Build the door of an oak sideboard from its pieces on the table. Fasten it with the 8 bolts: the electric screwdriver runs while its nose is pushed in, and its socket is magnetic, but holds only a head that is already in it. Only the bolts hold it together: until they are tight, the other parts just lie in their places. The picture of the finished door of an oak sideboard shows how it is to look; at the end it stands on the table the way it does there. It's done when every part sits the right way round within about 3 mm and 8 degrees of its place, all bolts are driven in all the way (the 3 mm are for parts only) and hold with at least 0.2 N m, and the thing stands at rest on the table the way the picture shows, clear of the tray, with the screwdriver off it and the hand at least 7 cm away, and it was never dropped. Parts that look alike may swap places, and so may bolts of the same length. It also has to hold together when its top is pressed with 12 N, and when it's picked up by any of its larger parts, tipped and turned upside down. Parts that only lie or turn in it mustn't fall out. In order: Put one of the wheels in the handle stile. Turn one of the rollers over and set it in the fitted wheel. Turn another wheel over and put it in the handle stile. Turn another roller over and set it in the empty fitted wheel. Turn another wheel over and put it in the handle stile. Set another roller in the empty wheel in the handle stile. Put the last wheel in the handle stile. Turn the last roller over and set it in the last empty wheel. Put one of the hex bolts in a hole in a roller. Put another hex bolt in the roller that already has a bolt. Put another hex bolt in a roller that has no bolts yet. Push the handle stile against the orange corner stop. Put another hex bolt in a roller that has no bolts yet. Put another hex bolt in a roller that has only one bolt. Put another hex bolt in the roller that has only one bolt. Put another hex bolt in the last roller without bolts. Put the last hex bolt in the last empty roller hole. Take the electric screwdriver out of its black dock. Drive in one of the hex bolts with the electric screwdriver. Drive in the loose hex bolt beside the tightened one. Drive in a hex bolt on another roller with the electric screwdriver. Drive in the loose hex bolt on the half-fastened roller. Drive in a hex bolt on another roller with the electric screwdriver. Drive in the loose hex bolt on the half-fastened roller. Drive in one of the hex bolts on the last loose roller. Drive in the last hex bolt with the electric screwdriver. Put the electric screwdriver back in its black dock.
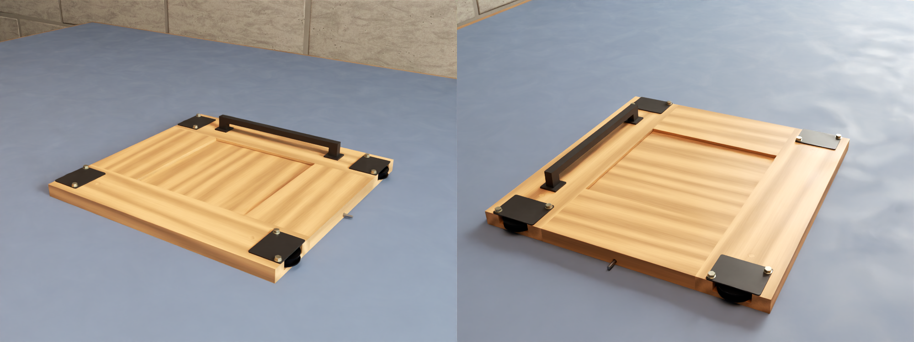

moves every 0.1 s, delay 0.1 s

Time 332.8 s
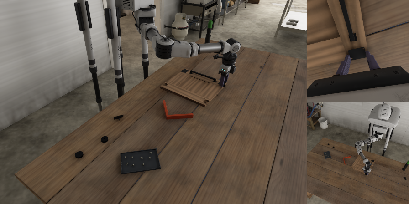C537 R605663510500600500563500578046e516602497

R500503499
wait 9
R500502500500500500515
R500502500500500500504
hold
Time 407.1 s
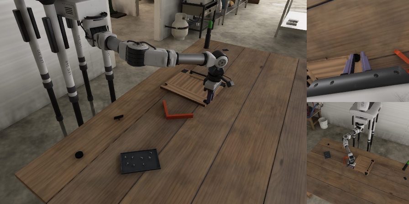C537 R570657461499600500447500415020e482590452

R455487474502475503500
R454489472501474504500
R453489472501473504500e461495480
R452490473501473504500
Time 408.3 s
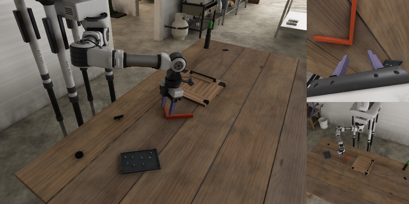C537 R511648428487599491555499416058e429581435

R452500473498473503500
R452501473498473503500
R451502473497473503500
R451503474497473503500
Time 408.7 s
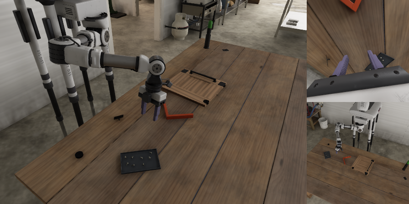C537 R491649417488598483582500443058e409579437

R451503474497473502500
R452503474497473501500e448503517
R452504473497474501500
R453506473497474501500
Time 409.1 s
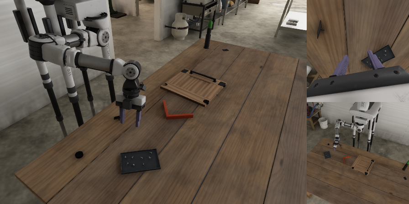C537 R472650406495597475598500478058e388580444

R453507473496474501500
R454508474496474500500
R456508475496475500500
R461508477497477500500
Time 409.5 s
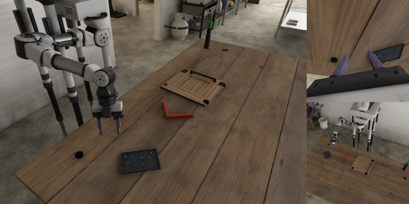C537 R453653396505595470599500515058e371582454

R467507482498481500500
R474505486498486499500
R482503490498490499500
R489502494499494500500
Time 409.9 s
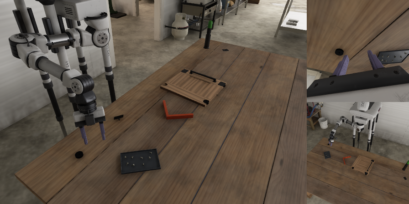C537 R442655389513594469593500536058e363585461

R495501498
R498500499500499500500
R500500500
hold
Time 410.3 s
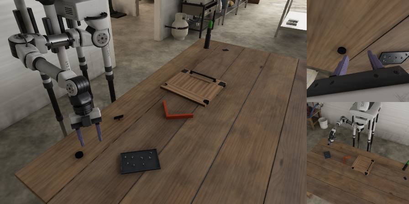C537 R440656389513594469592500539058e362585462

hold
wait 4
B498504500
B496510500
B494517500
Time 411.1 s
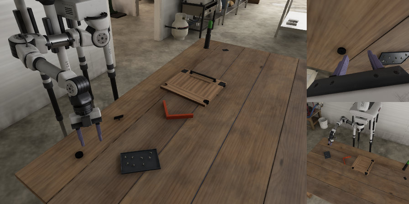C537 R440656390513594469592500539058e362585464

R500499501 B492524500
B489529500
B487534500
B486537500
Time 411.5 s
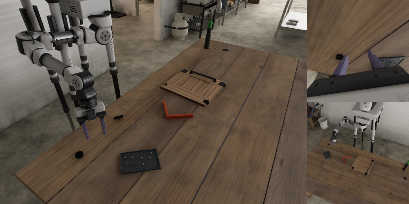C537 R443656402513594469592500539058e365585475

B485541500
B485543500
B484544500
B484543500
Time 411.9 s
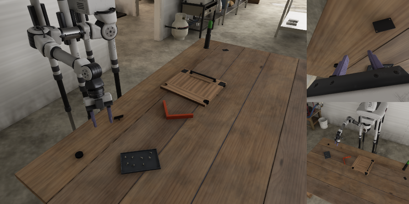C537 R448656420513594469592500539058e370585493

B484542500
B485540500
B486537500
B488533500
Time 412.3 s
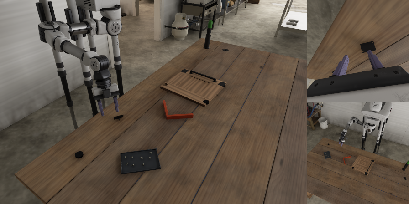C537 R452655438513594469592500539058e374585510

B490528500
B492522500
B494516500
B496510500
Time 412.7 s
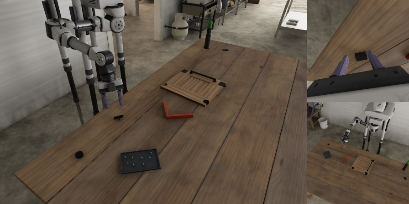C537 R455655448513594469592500539058e376585520

hold
hold
hold
hold
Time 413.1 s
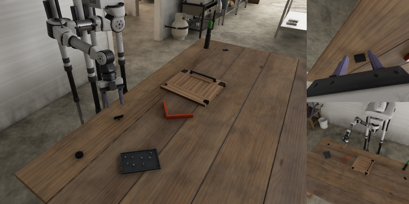C537 R455656448513594469592500539058e376585521

hold
hold
hold
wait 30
Re501494500
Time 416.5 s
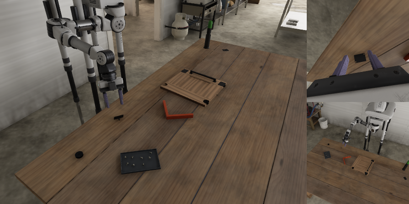C537 R455656449513594469592500539058e376585522

Re503485499
Re505479499
R500500500499500500500e505479500
R501502498496500498500
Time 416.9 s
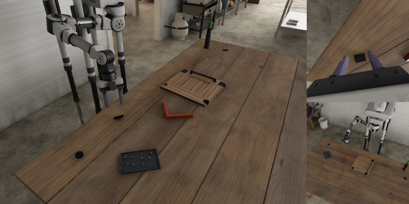C537 R455656449513594468592500538058e378578521

R502503496493500497500
R502505493489500495500
R503506491485500494500
R504507490483500493500
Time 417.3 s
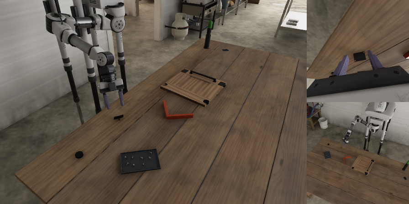C537 R456657446518589458592500538058e376580523

R504507491482500492500
R505507491482499492500
R504507491483499493500
R504506491484500494500
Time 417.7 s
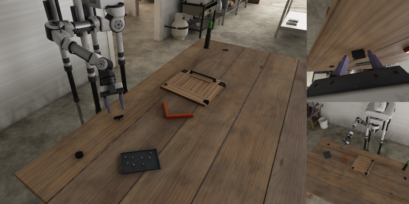C537 R458660442528571436592500539058e369595529

R504506491486500494500
R504505491489500495500e497534510
R503505491492500496500e500523505
R503506493495500498500
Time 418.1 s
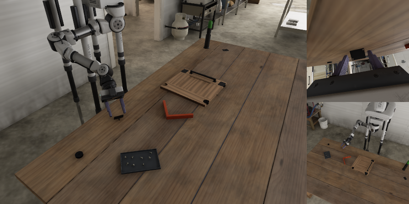C537 R459662438532558425592500539058e368609533

R502507494
R501503496
R500501498
hold
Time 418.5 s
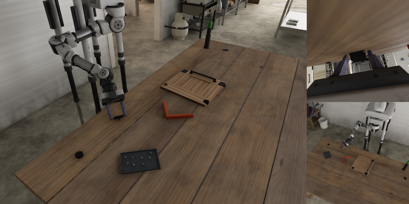C537 R460664437532556424592500539058e369611532

R500500500500500500493
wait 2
R500500500500500500504
R500500500500500500493
hold
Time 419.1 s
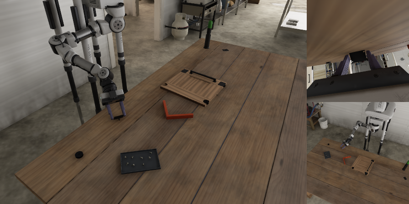C537 R460664437532556424592500539052e369611532

hold
hold
hold
R500500500500500500493
hold
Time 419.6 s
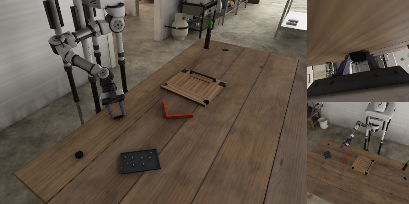C537 R460664437532556424592500539046e369611532

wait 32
R500496500
R500489500
R503483501502502501500
R510482503506505502500
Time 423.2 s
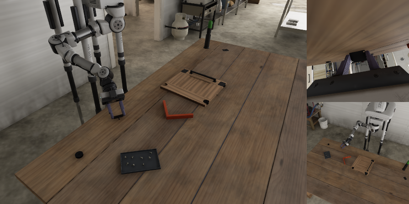C537 R460661437532556424592500539046e369608531

R521483506512509504500
R533484509518515506500
R542486512523519506500
R547488513526522505500
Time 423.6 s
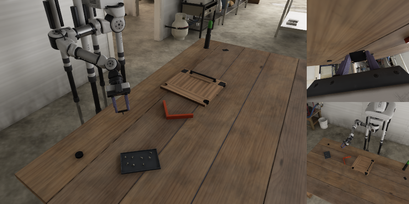C537 R470655439517572432597500524046e382595515

R548489514526525503500
R549490514524528500500
R547492514521530498500
R545495513517532497500
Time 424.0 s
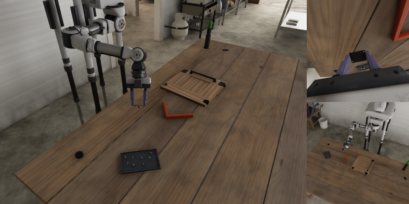C537 R489650445495591460599499487046e411591499

R542496512514533496500
R540497512511534495500
R539498512508535494500
R538500512506535494500
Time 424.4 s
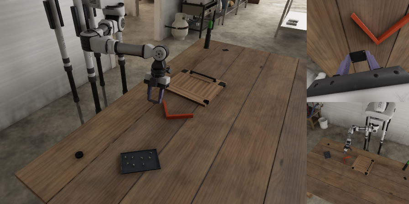C537 R504649449488597481585500448046e428592494

R537500511505536494500
R536500510504536494500
R537500510502536494500
R539500511501536494500e531509502
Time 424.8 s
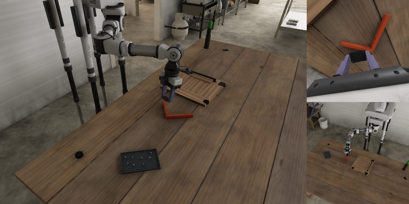C537 R521649454490599496543501410046e446595493

R541499512501536494500
R543498514501536494500
R546495515499536495500
R549495517499534496500
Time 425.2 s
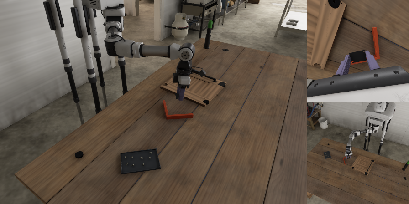C537 R539648459497600501493500400046e460597495

R551495516499530497500
R550496515499526499500
R546497513499522500500
R539498511500517500500
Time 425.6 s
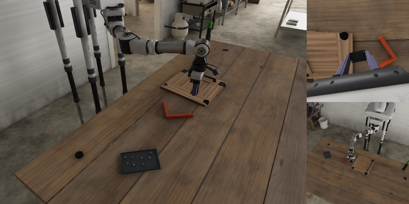C537 R559646466499600500453500412046e479595501

R529499508500513499500
R520498505499509499500
R511498503499505500500
R505499502500502500500
